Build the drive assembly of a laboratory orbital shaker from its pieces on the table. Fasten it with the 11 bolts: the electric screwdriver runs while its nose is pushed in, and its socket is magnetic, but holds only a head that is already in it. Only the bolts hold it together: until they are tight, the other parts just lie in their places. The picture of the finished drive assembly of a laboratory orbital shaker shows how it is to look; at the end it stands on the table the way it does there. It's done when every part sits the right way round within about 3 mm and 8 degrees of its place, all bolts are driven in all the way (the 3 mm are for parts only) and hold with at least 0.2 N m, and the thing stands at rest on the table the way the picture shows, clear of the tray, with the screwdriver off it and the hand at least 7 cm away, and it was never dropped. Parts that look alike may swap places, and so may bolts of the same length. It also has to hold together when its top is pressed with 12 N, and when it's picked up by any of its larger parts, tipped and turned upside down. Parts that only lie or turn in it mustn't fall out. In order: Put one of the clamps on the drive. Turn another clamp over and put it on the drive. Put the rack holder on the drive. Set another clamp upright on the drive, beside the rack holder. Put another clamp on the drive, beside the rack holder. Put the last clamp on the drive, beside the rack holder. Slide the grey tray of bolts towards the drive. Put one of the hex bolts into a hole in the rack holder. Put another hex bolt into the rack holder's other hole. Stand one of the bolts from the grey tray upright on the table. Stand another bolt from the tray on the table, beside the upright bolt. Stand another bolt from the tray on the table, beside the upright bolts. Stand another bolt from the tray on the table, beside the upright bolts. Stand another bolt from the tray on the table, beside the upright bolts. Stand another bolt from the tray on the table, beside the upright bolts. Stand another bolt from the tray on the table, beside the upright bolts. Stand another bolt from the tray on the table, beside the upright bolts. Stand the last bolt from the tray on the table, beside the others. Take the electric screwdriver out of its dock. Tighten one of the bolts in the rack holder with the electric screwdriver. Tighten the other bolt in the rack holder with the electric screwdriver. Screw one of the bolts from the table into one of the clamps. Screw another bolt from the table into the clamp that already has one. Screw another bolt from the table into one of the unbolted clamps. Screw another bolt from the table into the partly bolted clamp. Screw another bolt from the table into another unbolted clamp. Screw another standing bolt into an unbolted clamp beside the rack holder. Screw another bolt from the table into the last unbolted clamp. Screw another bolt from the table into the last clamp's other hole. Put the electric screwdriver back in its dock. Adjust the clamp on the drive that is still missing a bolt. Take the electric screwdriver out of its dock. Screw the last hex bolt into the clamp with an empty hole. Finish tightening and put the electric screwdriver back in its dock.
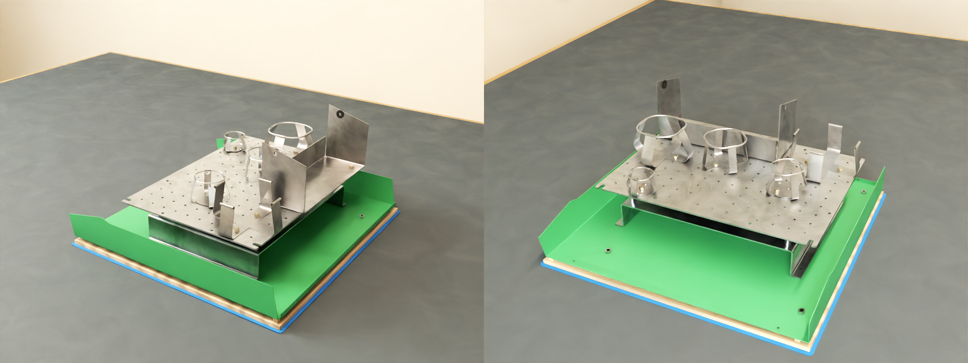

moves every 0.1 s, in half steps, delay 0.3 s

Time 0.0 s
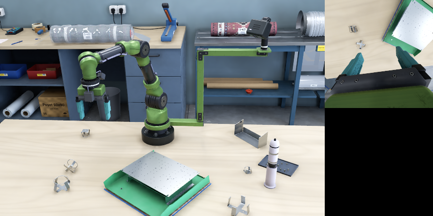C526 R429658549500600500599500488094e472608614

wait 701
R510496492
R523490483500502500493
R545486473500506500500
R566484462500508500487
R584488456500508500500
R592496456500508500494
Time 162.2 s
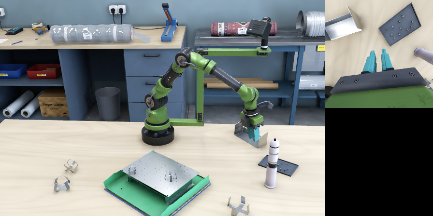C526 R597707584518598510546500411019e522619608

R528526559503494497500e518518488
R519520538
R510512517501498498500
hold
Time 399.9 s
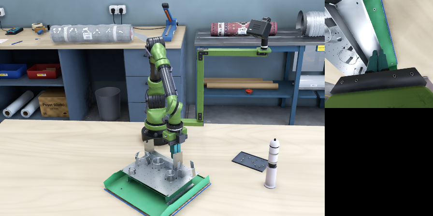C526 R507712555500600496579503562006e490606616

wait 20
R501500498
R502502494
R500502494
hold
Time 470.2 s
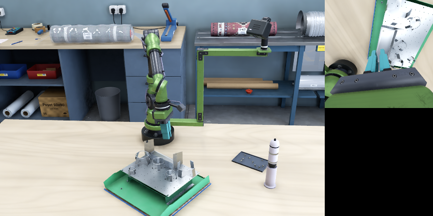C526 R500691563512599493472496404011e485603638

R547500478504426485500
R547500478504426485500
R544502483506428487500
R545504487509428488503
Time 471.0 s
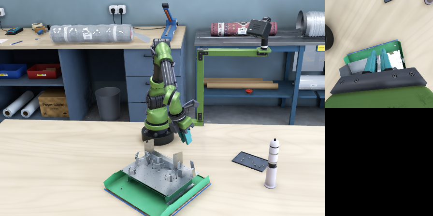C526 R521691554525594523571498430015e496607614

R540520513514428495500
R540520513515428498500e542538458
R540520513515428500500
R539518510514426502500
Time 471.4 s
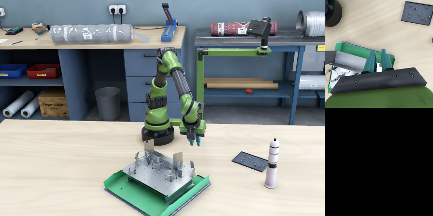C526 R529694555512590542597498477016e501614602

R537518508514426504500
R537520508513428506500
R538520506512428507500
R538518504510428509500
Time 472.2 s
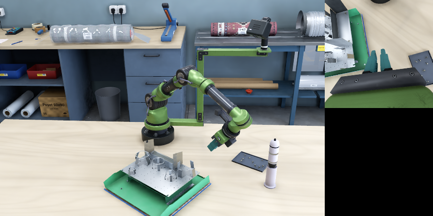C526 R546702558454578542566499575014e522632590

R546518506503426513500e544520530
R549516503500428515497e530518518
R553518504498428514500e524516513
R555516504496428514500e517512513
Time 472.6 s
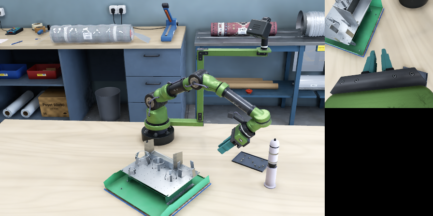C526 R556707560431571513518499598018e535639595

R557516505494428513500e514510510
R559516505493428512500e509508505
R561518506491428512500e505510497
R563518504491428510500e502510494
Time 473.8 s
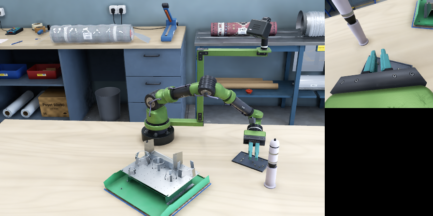C526 R593724566481546413402500521016e544648598

hold
hold
hold
hold
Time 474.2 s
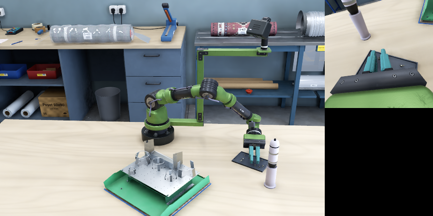C526 R594728566485545412402500517016e546652598

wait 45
R502502499500498500496
R506508500500496500500
R507512498500494500500
R504514499500496500506
R500512500
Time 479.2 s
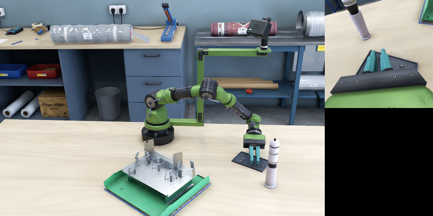C526 R594728566485546412401500516016e546652598

R500506500
hold
hold
hold
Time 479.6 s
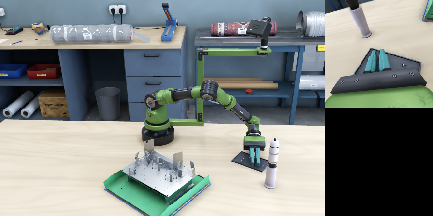C526 R595731566487545412401500514012e546653597

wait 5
Re510482525
hold
hold
R500500500500500500489
hold
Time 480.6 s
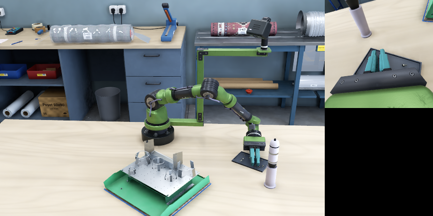C526 R595731566487545412401500514012e547652599

hold
Re496504491
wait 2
R500502500
hold
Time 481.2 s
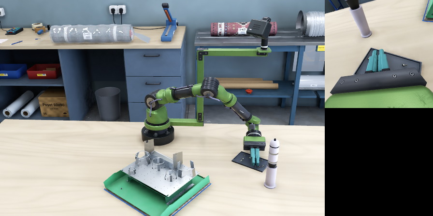C526 R595731566488545412401500514007e547652600

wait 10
R500496500
R500482500e491490494
R494474500504504499500
R478478498513514497500
R459488497524524494500
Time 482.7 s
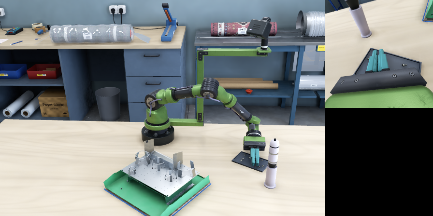C526 R595730566487545412401500514006e547652600

R441498495534534490500
R431504494541542486500e434486439
R425508494544546481500
R422508496544548476500
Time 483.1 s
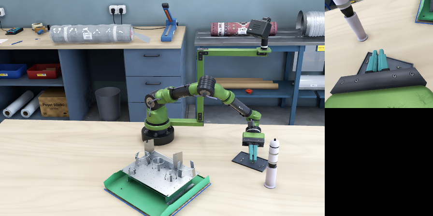C526 R590726566481554418403500523006e542647596

R426504497540546474500
R430502498539546469500e387506436
R434502499536548466500
R434502499533548463500
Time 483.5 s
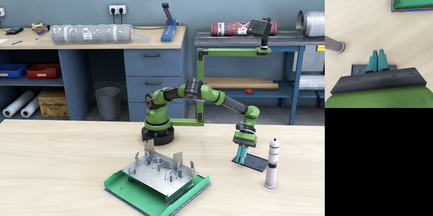C526 R575727565468579448416501554006e526645582

R436500493529546462500e357530464
R439498490527546460500
R440498490524546457500
R443500489517544459500
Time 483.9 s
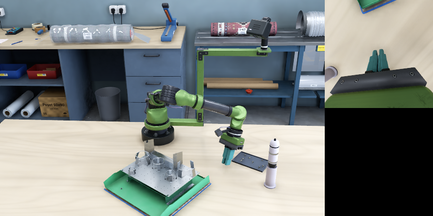C526 R560728564478596481440502580006e499646570

R451508489512538464500e376554516
R465518491507526473500
R481526495504514486500
R493524496
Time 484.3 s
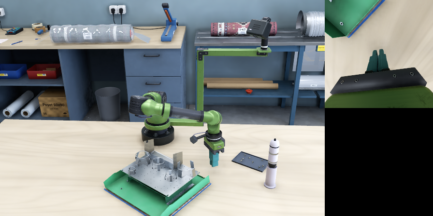C526 R548727562507600501470501595006e467656568

R499514498
R500504500500500500500
hold
R500500500
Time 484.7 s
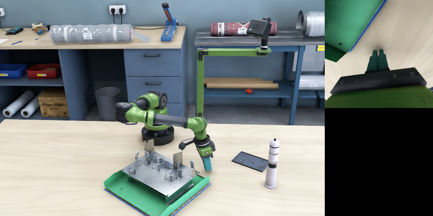C526 R543732561520598503483501598006e455663570

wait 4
R500504500
R500506500
R500506500
R500506500
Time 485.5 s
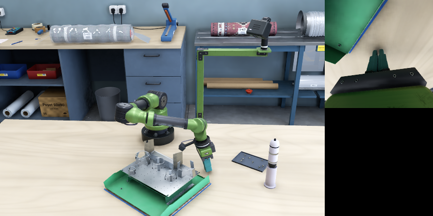C526 R543732561520598503483501598006e455664570

hold
hold
hold
hold
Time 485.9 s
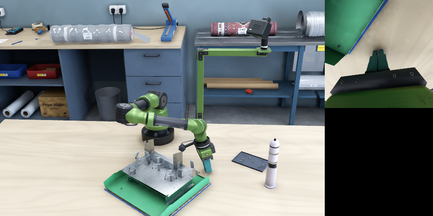C526 R543733561520598503483501598006e455664570

Re509462506
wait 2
R500504500500500500515
R500504500500500500509
hold
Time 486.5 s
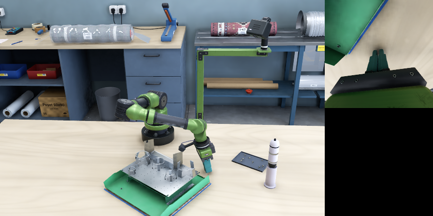C526 R543733561520598503483501598006e456659571

hold
hold
hold
hold
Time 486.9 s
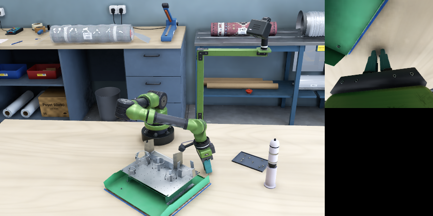C526 R543734561520598503483501598015e456659571

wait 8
R500492500
R500478500
R500466500
R500464500
R498474499
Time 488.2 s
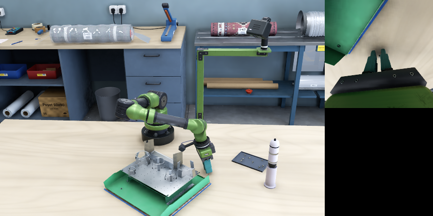C526 R543732561520598503483501598015e456659571

hold
R500498500
hold
hold
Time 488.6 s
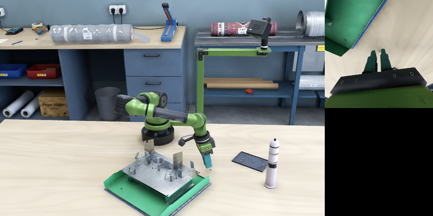C526 R543726561520598503483501598015e456655573

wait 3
Re503490503
Re513456512
Re525426523
Re533418530
Re539422533
Re545428535
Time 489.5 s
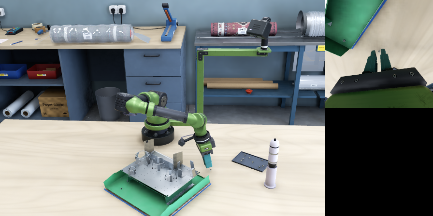C526 R543726561520598503483501598015e457651574

Re546434535
Re549442534
Re549450534
Re549456534
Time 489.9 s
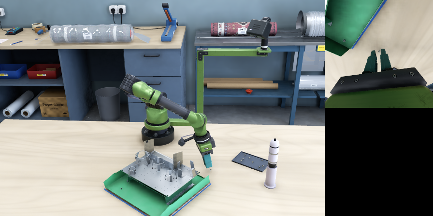C526 R543726561520598503483501598015e465634580

Re549462532
Re547468531
Re546472529
Re546476529
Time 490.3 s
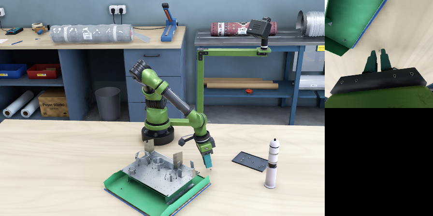C526 R543726561520598503483501598015e475623588

Re545480526
Re543484526
Re541486524
Re534490520
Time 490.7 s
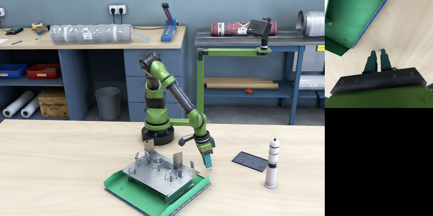C526 R543726561520598503483501598015e486617594

hold
hold
R500500500
hold
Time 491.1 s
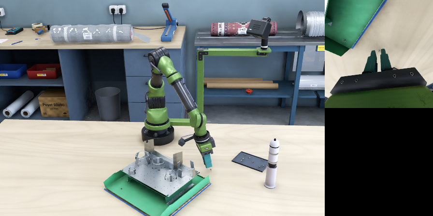C526 R543726561520598503482501598015e494614599

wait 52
R502500501
R507500506498494506500
R515502512496484514500
R529502524493472527500
R541500534488464536500
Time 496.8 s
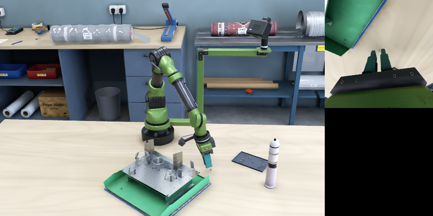C526 R543726561520598503483501598015e494614599

R550498538483458541500
R554500537478454542500
R555500535475452541500
R553496533471452540500
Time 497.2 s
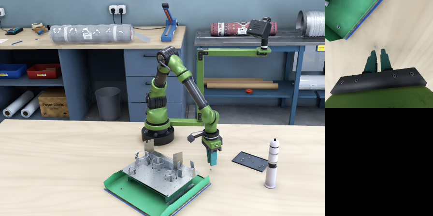C526 R548726566502600500464501593015e504615602

R555496533467452537500e568526524
R559496536464452534500e562534515
R563496536461452529500e560538514
R564494532460452526500e559544505
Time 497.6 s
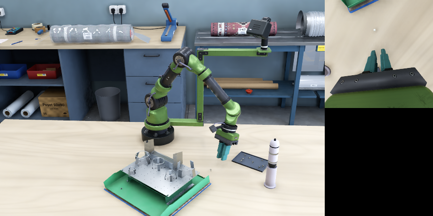C526 R560726573476594478434501575015e522618608

R566492530457452522500e555556490
R568494531456454517500e553568479
R559498528461460512500e547570478
R548504523469468508500e539566479
